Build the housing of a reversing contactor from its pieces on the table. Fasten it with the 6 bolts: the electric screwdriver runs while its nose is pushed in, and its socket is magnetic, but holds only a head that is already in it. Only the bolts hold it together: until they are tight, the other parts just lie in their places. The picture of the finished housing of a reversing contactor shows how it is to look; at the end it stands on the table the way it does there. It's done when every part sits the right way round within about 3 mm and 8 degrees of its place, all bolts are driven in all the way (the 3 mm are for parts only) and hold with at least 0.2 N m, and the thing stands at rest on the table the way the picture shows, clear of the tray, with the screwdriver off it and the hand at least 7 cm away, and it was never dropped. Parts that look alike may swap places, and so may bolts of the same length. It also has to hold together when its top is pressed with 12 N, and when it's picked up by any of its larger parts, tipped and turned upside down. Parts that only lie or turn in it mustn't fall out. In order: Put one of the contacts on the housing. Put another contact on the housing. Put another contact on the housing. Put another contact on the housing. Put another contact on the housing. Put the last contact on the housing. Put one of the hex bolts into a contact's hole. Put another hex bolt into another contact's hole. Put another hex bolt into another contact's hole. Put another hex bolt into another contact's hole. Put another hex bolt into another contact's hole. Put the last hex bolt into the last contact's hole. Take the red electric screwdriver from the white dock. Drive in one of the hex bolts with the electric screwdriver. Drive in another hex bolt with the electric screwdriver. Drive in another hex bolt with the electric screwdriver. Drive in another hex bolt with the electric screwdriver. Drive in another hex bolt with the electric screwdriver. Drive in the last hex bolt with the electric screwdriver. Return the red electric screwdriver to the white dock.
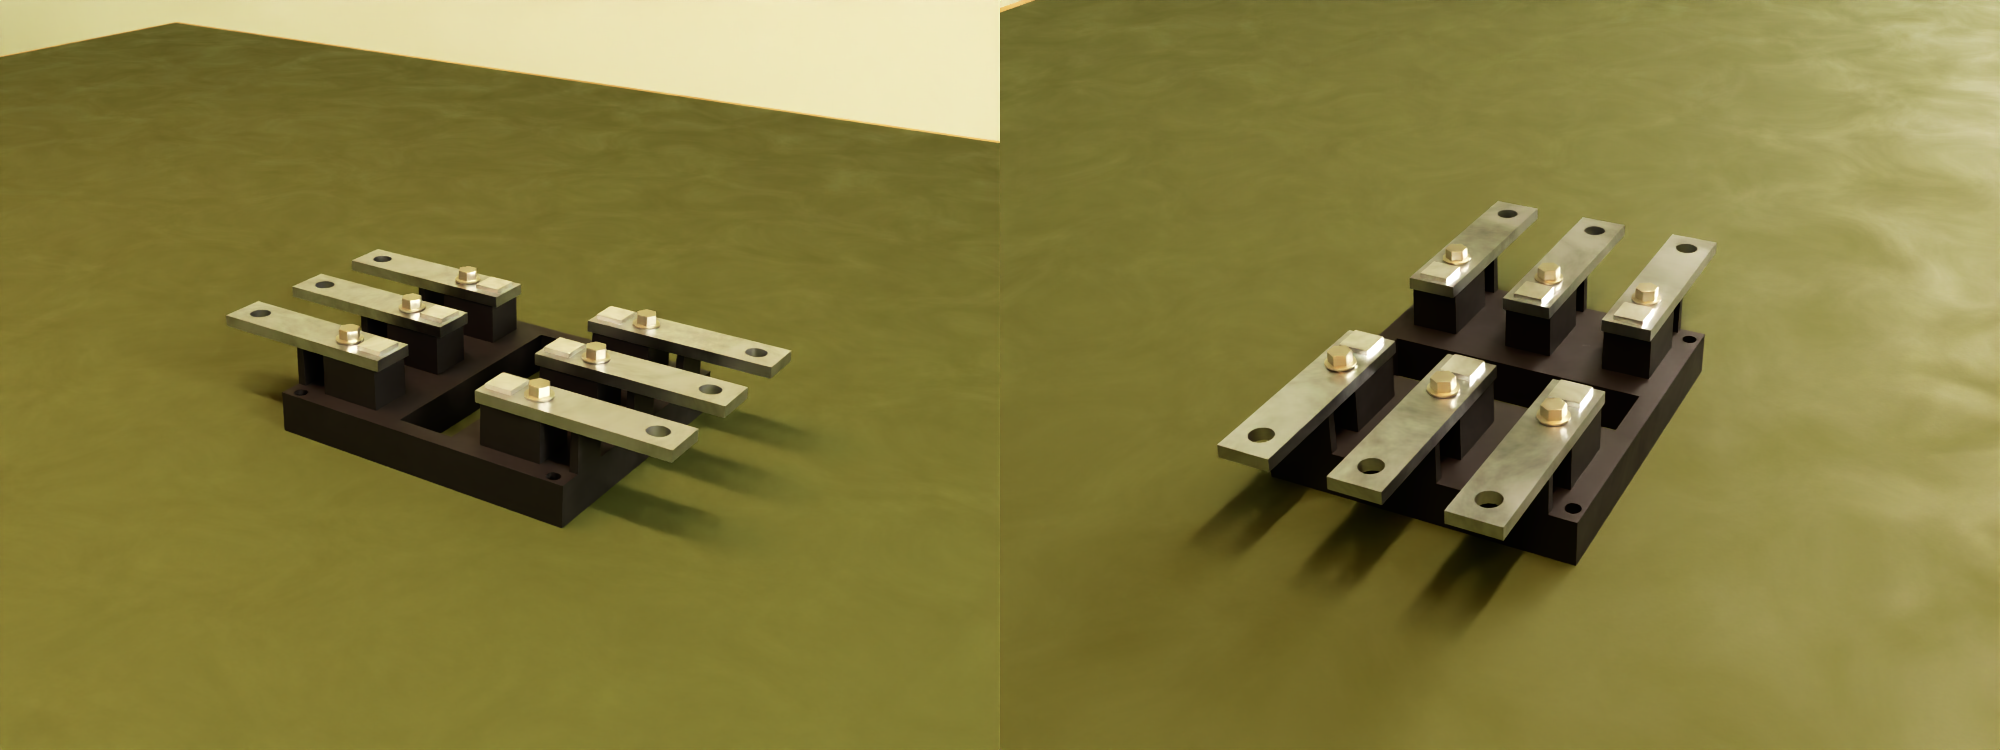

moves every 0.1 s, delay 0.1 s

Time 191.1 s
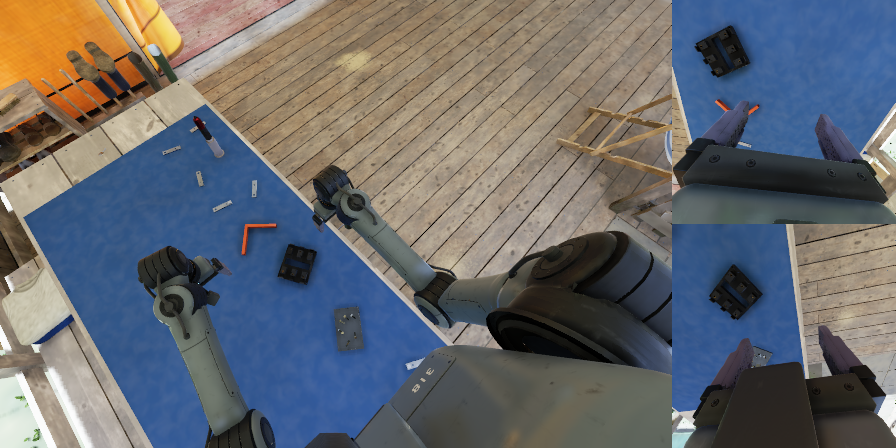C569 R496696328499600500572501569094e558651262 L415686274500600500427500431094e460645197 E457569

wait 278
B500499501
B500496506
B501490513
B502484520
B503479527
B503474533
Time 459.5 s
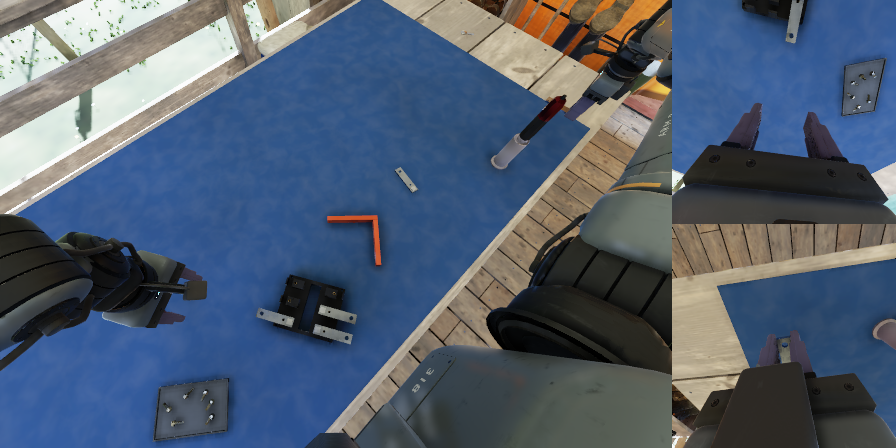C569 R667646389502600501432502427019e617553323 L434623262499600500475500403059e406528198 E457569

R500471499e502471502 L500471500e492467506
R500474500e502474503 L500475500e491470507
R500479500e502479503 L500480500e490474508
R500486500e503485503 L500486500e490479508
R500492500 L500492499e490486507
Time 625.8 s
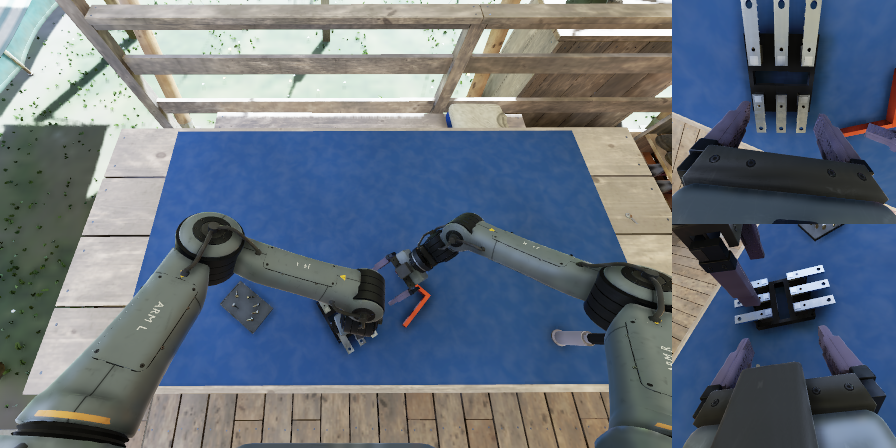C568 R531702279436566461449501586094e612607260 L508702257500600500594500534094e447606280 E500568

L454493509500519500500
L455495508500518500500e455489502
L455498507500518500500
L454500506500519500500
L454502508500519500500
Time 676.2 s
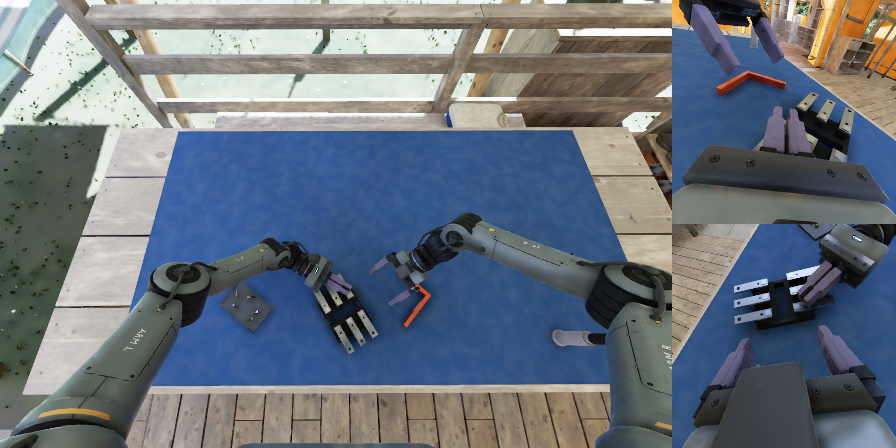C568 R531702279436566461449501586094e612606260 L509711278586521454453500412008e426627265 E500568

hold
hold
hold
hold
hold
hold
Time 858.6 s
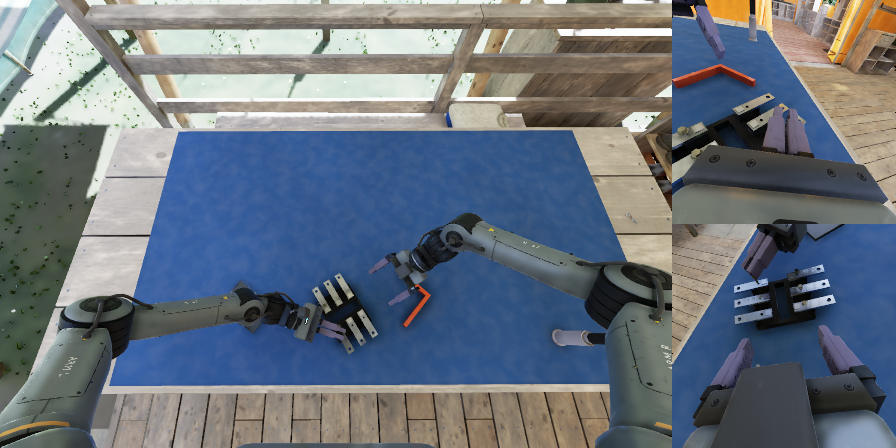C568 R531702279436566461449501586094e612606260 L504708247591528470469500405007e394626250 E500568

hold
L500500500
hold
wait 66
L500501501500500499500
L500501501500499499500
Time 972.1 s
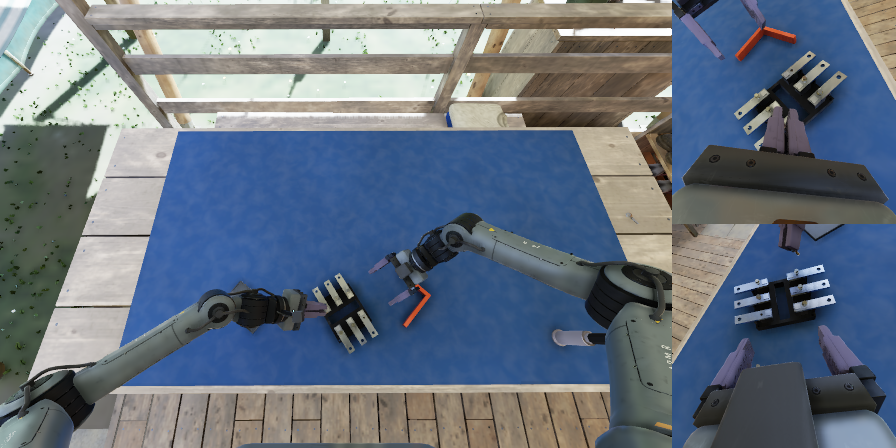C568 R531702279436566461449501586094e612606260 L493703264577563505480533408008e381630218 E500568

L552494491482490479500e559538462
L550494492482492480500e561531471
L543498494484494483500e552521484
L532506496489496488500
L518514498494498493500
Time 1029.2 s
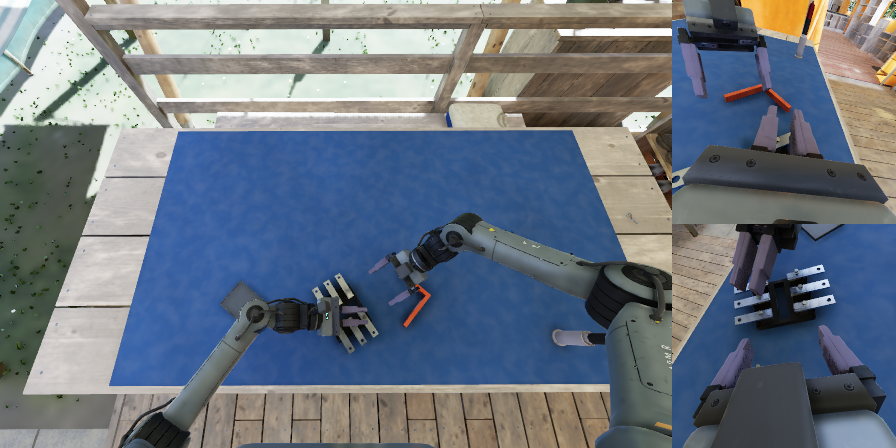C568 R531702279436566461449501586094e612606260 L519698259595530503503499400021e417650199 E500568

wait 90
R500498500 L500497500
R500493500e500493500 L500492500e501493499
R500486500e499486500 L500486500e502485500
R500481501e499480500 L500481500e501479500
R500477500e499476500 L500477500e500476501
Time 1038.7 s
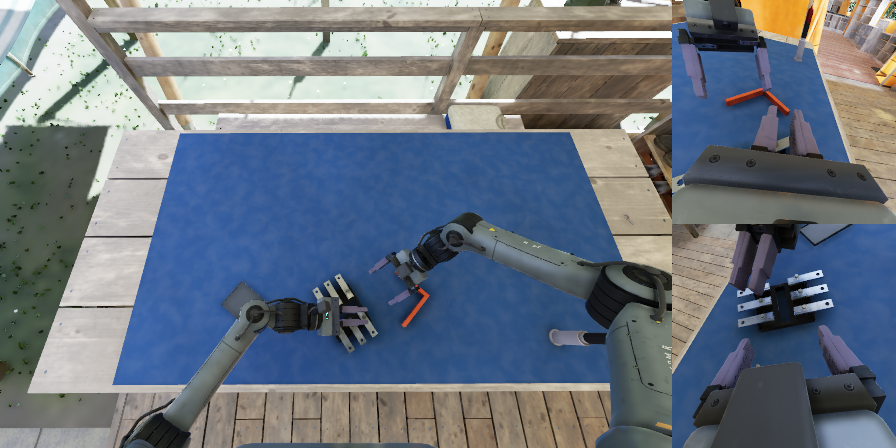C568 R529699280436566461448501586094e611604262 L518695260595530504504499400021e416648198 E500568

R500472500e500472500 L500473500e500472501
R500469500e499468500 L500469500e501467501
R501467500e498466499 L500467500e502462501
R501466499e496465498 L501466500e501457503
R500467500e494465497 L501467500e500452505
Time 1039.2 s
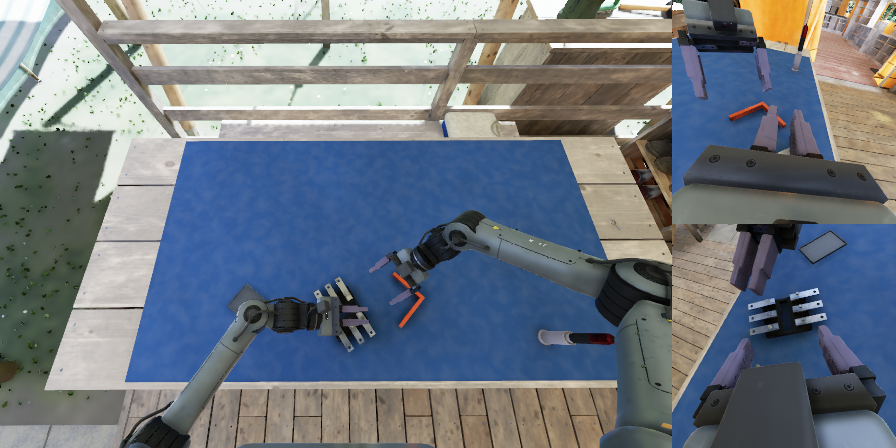C568 R533694278436566461450501586094e616600260 L522690259596529502502500400021e419647197 E500568

R500468500e491466497 L500468500e499448507
R500471500e490468496 L499470500e497446509
R500475499e488473494 L500473500e496446511
R500480500e488478494 L501478500e496449513
R501486500e488483494 L501484500e496454513
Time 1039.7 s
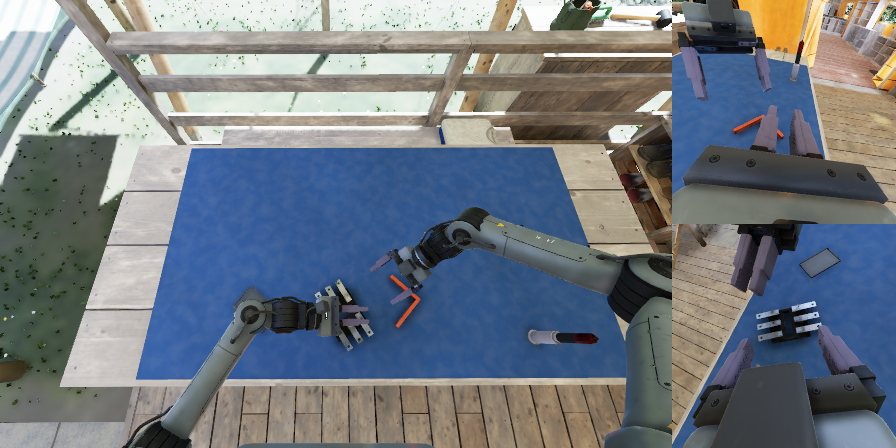C568 R532693281436566461449501586094e616599264 L521689261596528503503501400021e419650197 E500568

R500492500e488489494 L500491500e496462512
Re490495495 Le497472510
Le499482506
hold
hold
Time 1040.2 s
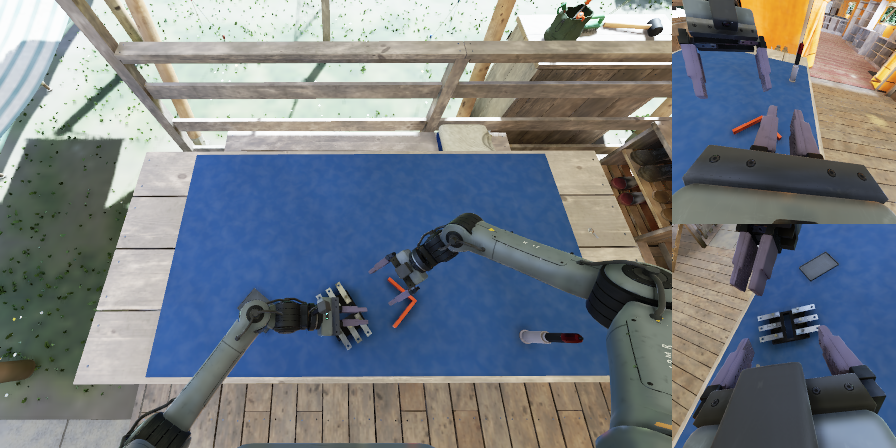C568 R533703284436566461449501586094e614606266 L521699264595530503504499400021e419651203 E500568

L500499500
hold
hold
hold
R500499500
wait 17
R502500500499501499500 L500500500501500500540
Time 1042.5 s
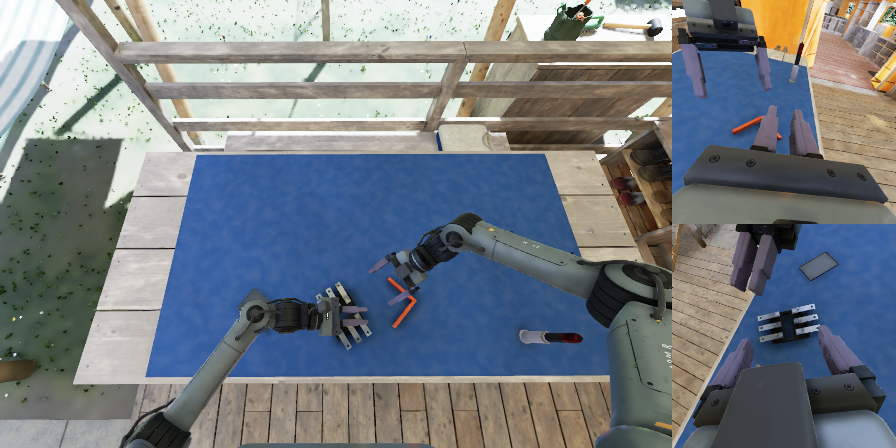C569 R532699278435566463452501587094e612602257 L520695258595530500501499400021e416647200 E500568

R505500500498502498500 L499501500502501500540e503500498
R515500497495507494500 L496504500507502501540
R529499494491514488500 L493508499514504503540
R540500491488520483500 L490512498521506504540
R544500490486524481500 L488513498526507505540
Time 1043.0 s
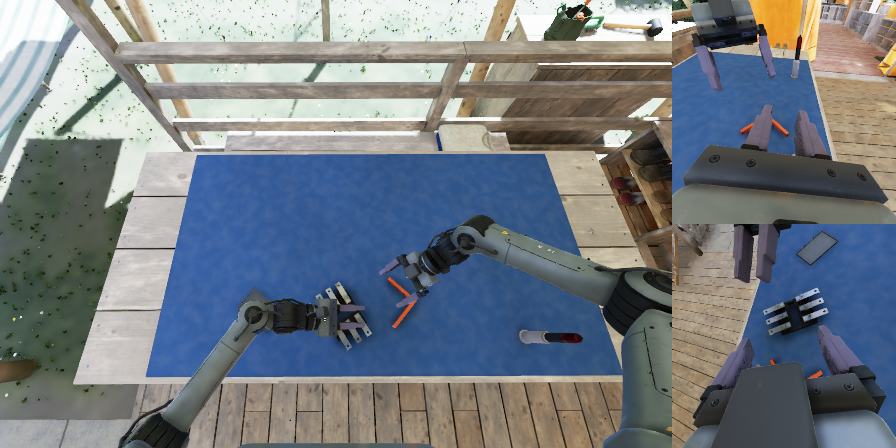C569 R541699276438571466467517593094e617601254 L518697258595532501496515401041e415647200 E500568

R547501489485526480500 L485515499529508506540
R549501488486527480500 L484516498529509506532
R550500489487528481500 L483516498529510507500
R551499490488528482500 L483515497529511507500
R551498491489529482500 L483515498529511507500
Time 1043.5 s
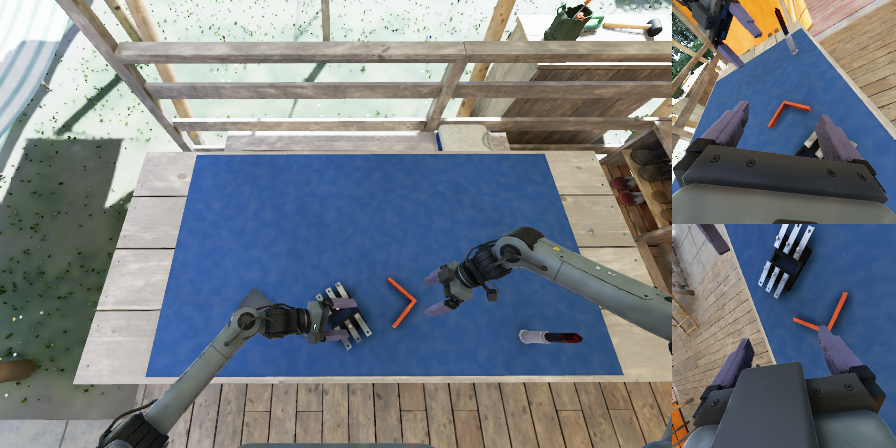C569 R568699269451583474527543586094e630594239 L509706256591540505476563426094e407644200 E500568

R552498490490530483500 L483515500528511507500
R550498490491531484500 L484515499528512507500
R549499490492532484500 L484516499528512508500
R548499490494532484500 L484516499528513508500
R549498488494532485500 L483516499527514508500
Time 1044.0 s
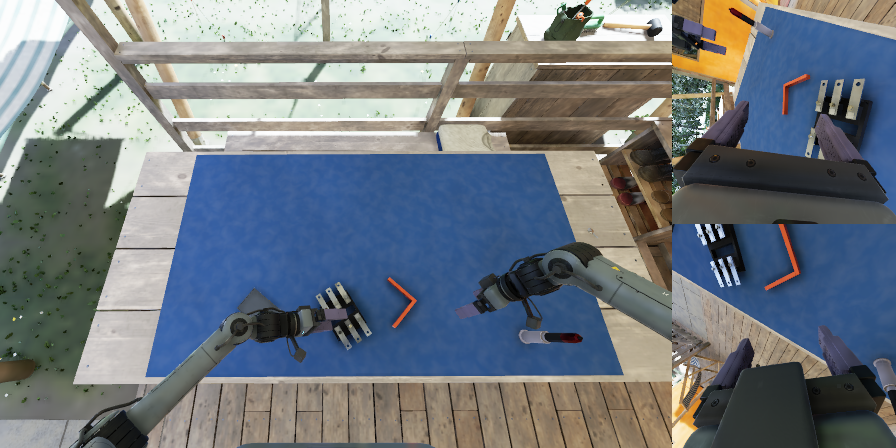C569 R596698264466592483581538544094e638586225 L500715256587548508455586477094e399641202 E500568

R550497490496533486500 L483516499527514508500
R551497491497533487500 L484515498527514508500
R551498490498534487500 L484515498527514509500
R549498491499534487500 L485515500526515509500
R548497490500534489485 L485516500525516509500
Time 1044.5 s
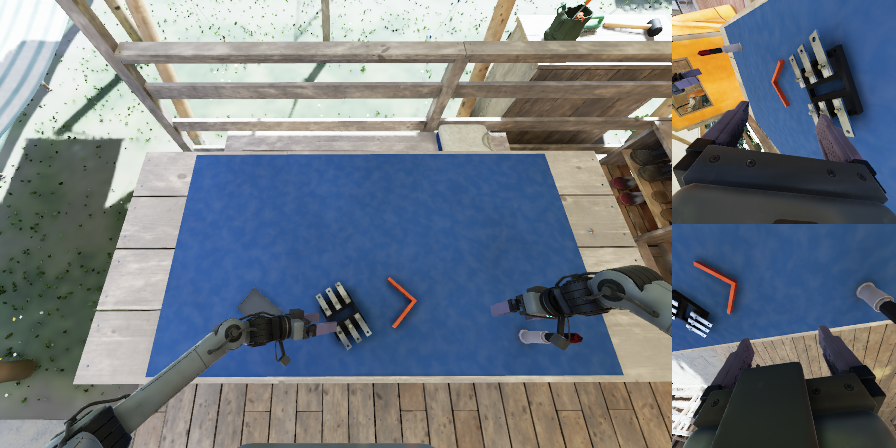C569 R624697257483598492597515481094e643576212 L491724256583555512445575535094e393638205 E500568

R549497489502534490500 L484516500525516509500
R549498488502531490468 L483516499525516509500
R549500490502526492500 L484515499525517510500
R551502490502518495471 L484515500525517510500
R554503486502509498500 L484516499524517510500
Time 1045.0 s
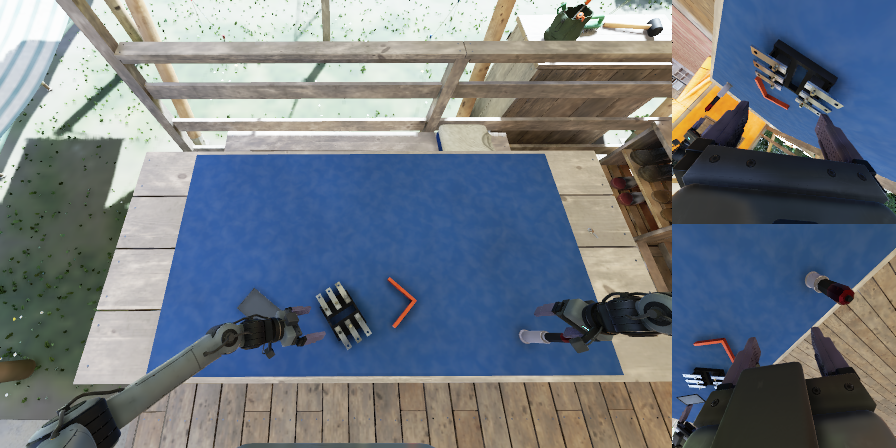C569 R652696251499600500572501431067e644569205 L482732256577562515455537581094e389635209 E500568

R552503484501503499500 L485515498521517509500
R547502487 L487512500518515508500
R534502492 L490508501513510506500
R519502495 L495505499507505503500
R508501497 L499502499503502502500
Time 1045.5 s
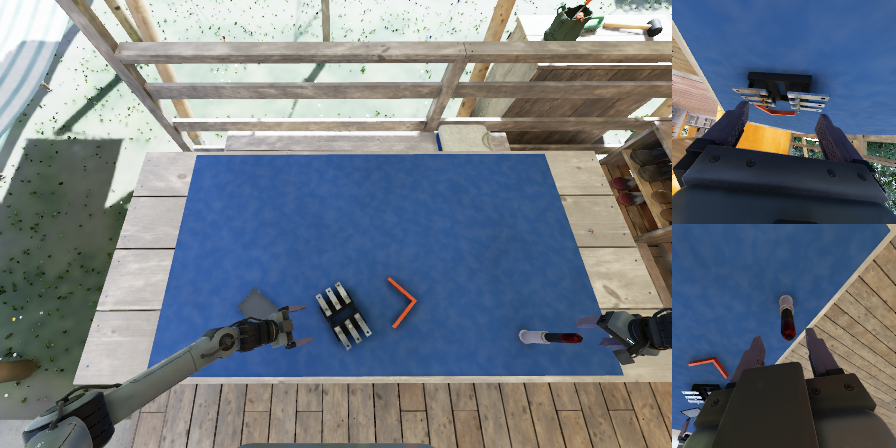C569 R676698244500600501569501428059e644570205 L475739256573567517475502597094e387634212 E500568

hold
R501500500 L500500500500500500500
hold
hold
hold
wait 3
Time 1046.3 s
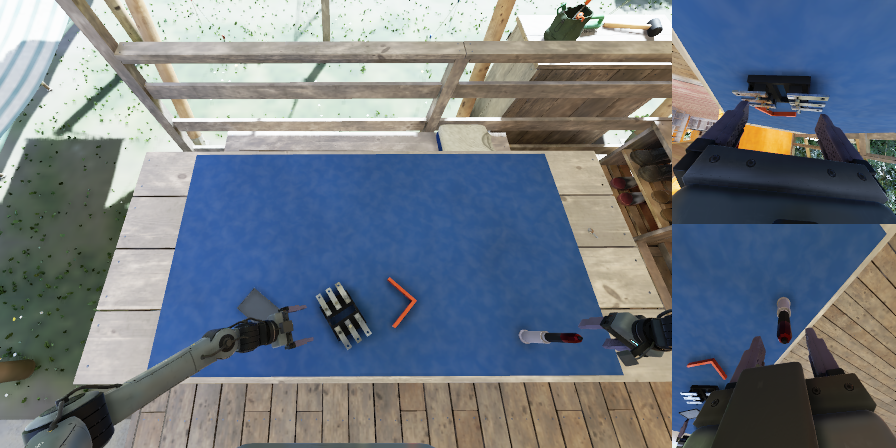C569 R677698243500600501569501428059e644571205 L475739256572567517476500597094e387634212 E500568

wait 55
R500500500500500500488
R499501499500499500500
R498502498500498500500
R495505496500496500500
R492508494500493500500
R491514495500493500500
R495521497500496500500
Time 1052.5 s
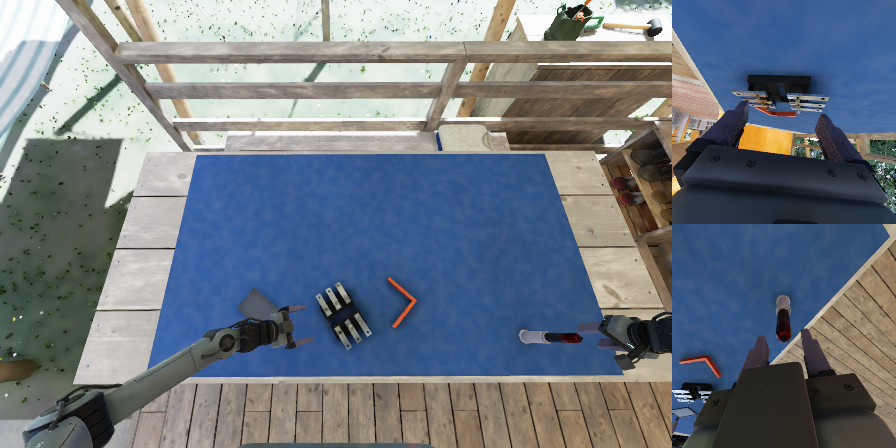C569 R675700242500600501574501432047e644571205 L475739256572567517476500597094e387634212 E500568

R498526498500498500500
R500529499
R500531499e494524516
R500532499
R500526501
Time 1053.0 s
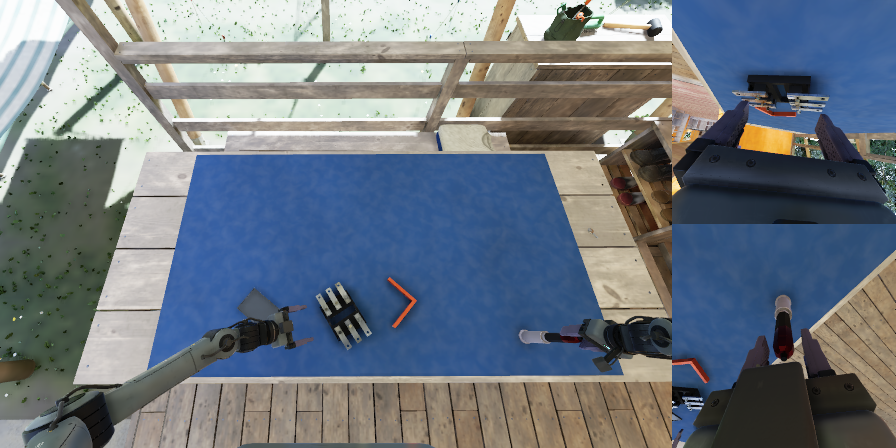C569 R674715240500600500577500436047e642582211 L475739256572567517476500597094e387634212 E500568

R499518499
R499509500
hold
hold
R500500500500500500461
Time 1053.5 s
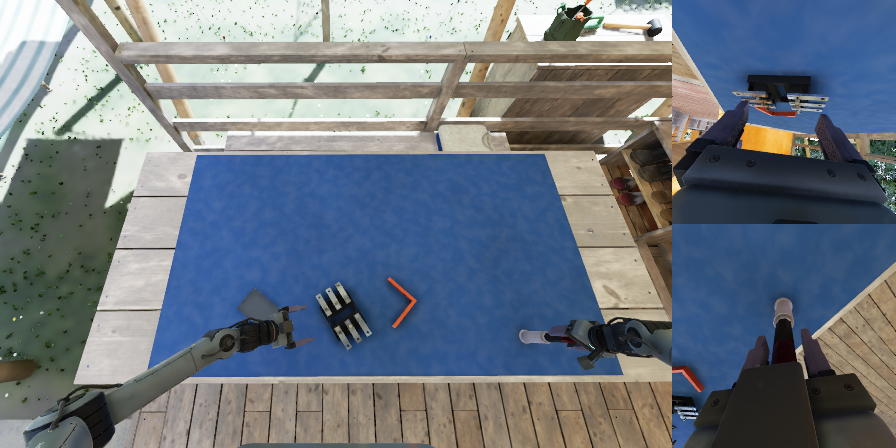C569 R673724241500600501577500436047e639590215 L475740256572567517476500597094e387634212 E500568

hold
hold
hold
hold
hold
hold
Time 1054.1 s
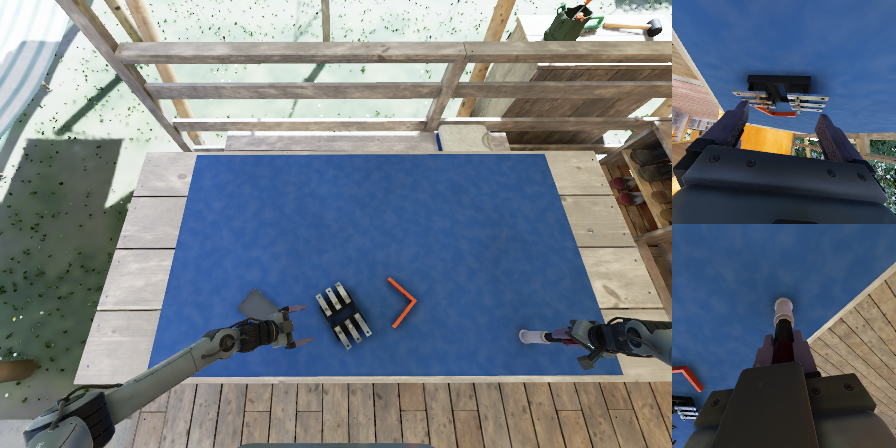C569 R673724241500600501577501436027e639590215 L475740256572567517476500597094e387634212 E500568

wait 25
R500497500
R499493500
R500483500
R501472500
R502464500
R501461499
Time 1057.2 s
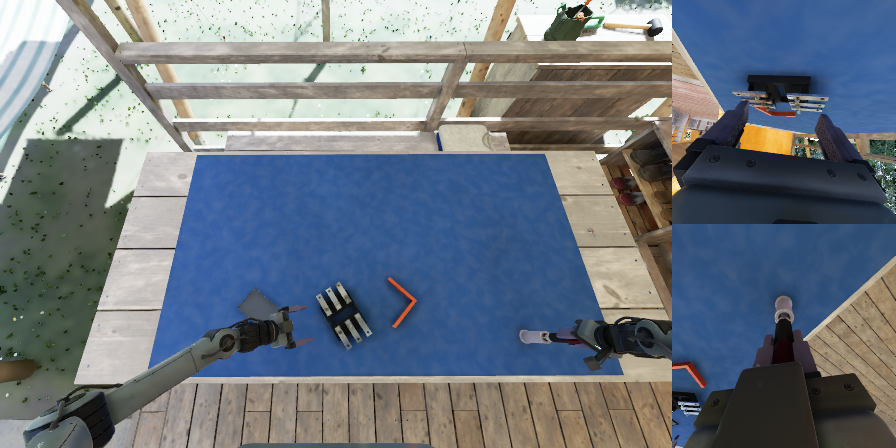C569 R673717241500600501576500436027e642583212 L475739256572567517476500597094e387634212 E500568

R500460500
R500461500
R498464501500497500500
R494469502500493500500
R485481503500483501500
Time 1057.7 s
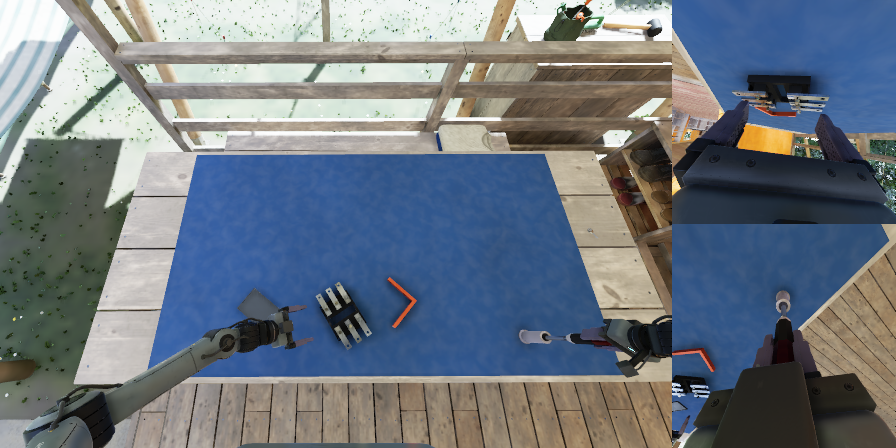C569 R673696240500600501578500437027e644567202 L475740256572567517477500597094e387634212 E500568

R477493503500473501500
R471499502500467500500
R469500503500464500500e500499495
R470501503500463500500 Le498500503
R470502503500462500500
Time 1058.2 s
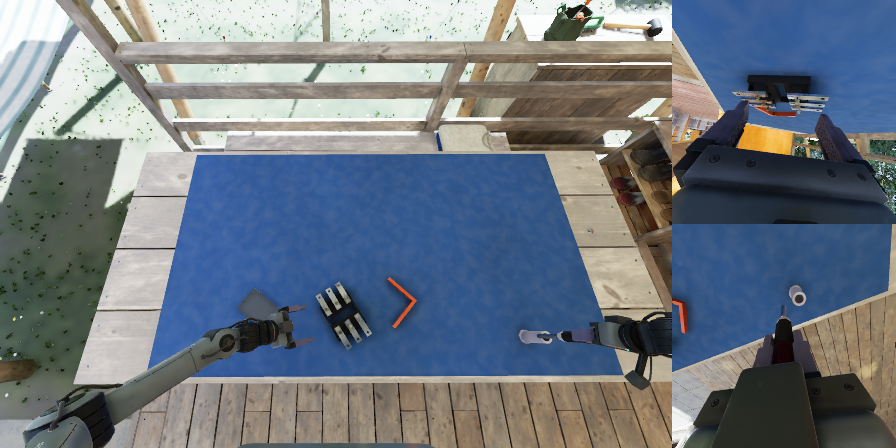C569 R659691242500600501599501484027e644562198 L475739256572567517477500597094e387634212 E500568

R469502503500462500500
R467503503500463500500
R468502503500463500500
R468501503500463501500
R468501503500463501500
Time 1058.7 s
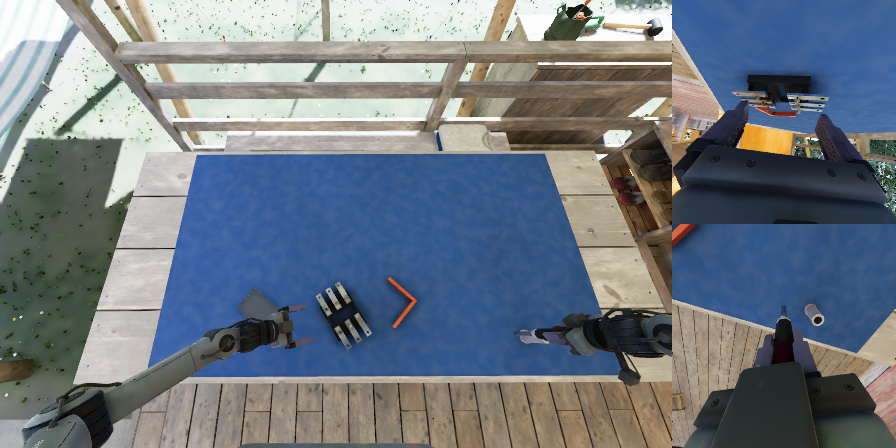C569 R641692244500600500584500554027e644562199 L475739256572567517476500597094e387634213 E500568

R468501504500462500500
R468501503500462500500
R469501503500463500500
R468501503500463500500
R468502504500463500500
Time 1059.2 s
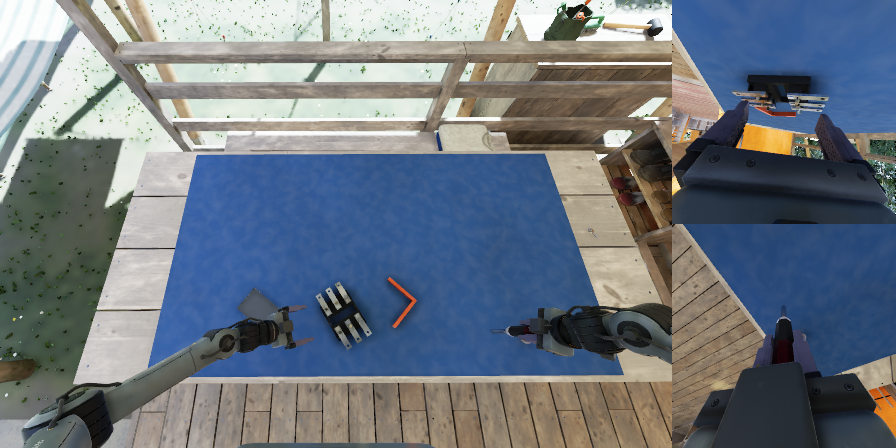C569 R623693246499600499527501596027e644566202 L475739256572567517476500597094e387634213 E500568

R468503504500462500500
R468502504500462500500
R467502503500463500500
R468502503500463500500
R469502503500462500500
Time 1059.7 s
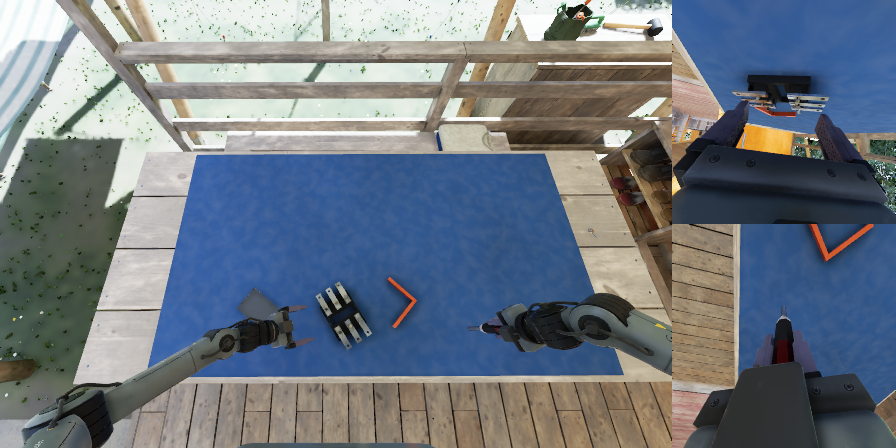C569 R606695248500600499457501590027e643574208 L475739256572567517476500597094e387634213 E500568

R471502503500463501500
R471502502500463501500e495515517
R470502502500462500500 Le500500500
R469503503500462500500
R468504501500463500500
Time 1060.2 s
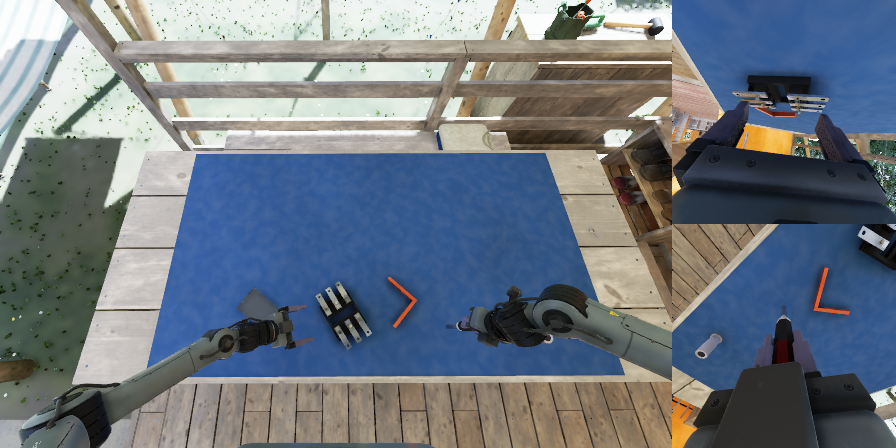C568 R591699257500600499406501535027e644585226 L476742261572567519474500596094e389637215 E500568

R468503501500463500500
R469500502500463500500
R469500504500463500500
R469501503500463500500
R468501503500462500500
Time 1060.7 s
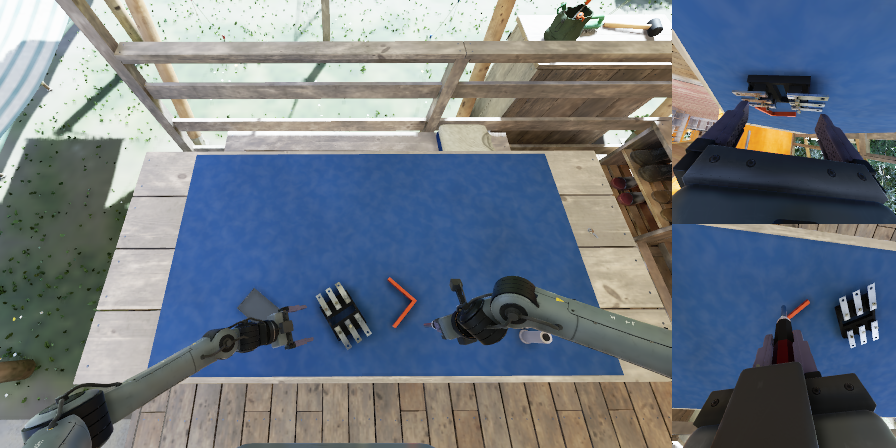C569 R572698251501600499406501467027e635593229 L475739256572567517476500597094e387634213 E500568

R468501503500462500500
R468500504500463500500
R468500504500463500500
R468501503500463500500
R468503502500463500500
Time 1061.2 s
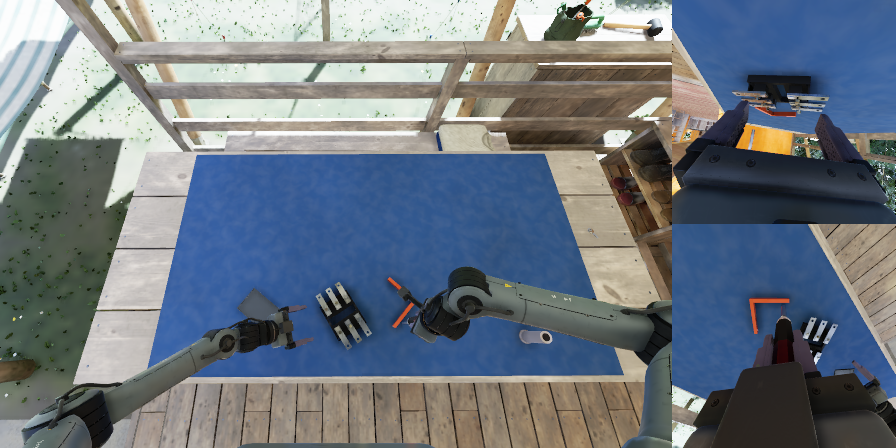C569 R555699254501600500452501412027e623603243 L475739256572567517476500597094e387634213 E500568

R468503503500462500500
R467503503499462500500
R468503504500463500500
R469503503500463500500e466498529
R470502504500463500500
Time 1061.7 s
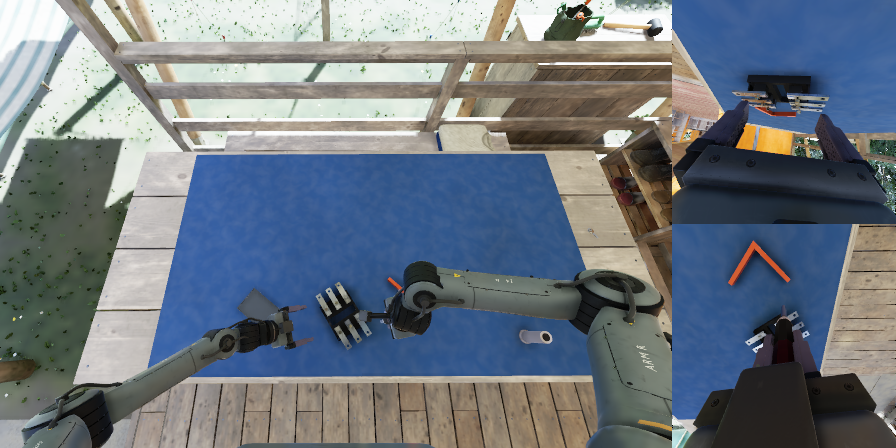C569 R537701256501600501522501403027e607610257 L475739256572567517476500597094e387634213 E500568

R470501507500464500500
R475504503499470500500
R482508501500479501500
R491512500500488501500
R498513499500495500500
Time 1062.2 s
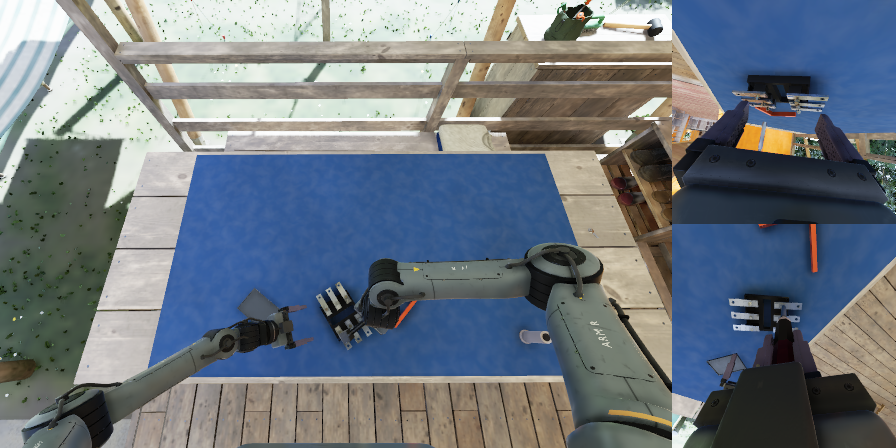C569 R522704259500600501574500432027e591610267 L475739256572567517476500597094e387634213 E500568

R500510500
R499505500
hold
R500500500
hold
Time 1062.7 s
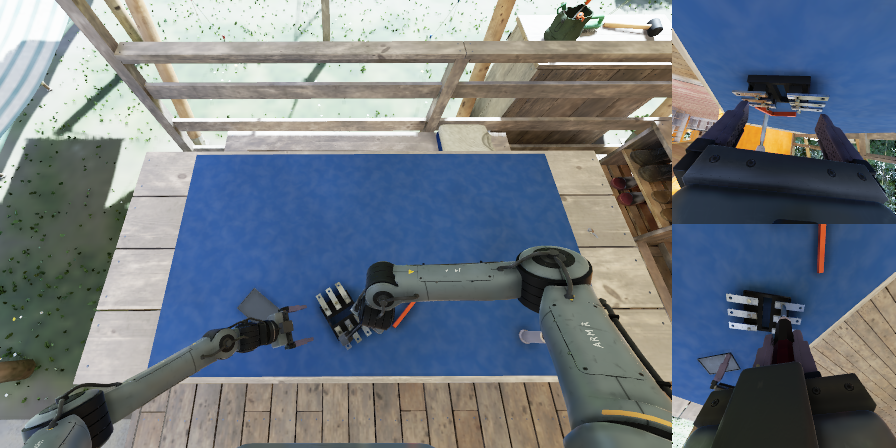C569 R521708259500600501576500436027e590612267 L475739256572567517476500597094e387634213 E500568

hold
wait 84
R500500500
R499502501
R499503501
R499504500
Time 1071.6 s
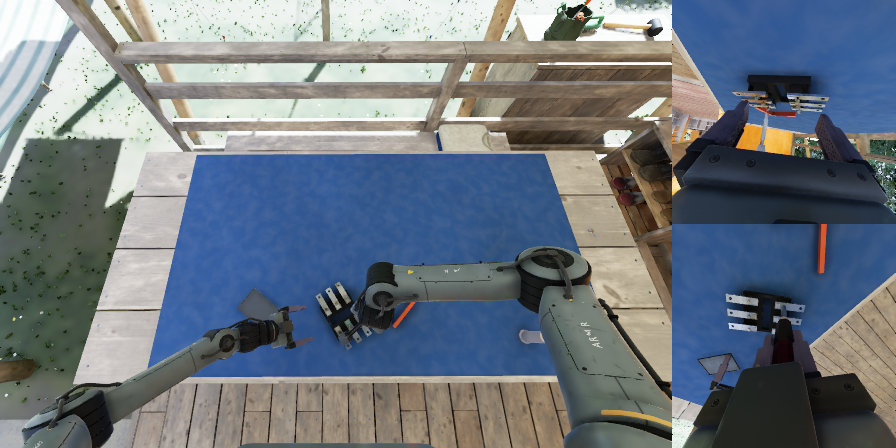C569 R521709259500600501576500436027e590612266 L475739256572567517476500597094e387634213 E500568

R499503499
hold
hold
hold
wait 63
R500502500
